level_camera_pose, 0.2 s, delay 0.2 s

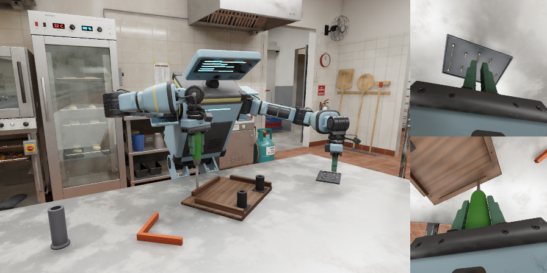R -35 232 943, 0 100 -1, -70 0 -72, 34. L 588 373 1132, 0 100 0, -41 0 -91, 10. Base. Camera 421, 0 19 98, 100 1 0
R491558486500600499430500428034 L647593533500600500459500409010 B500500500

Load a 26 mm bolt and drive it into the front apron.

R491559486500600499430500428024
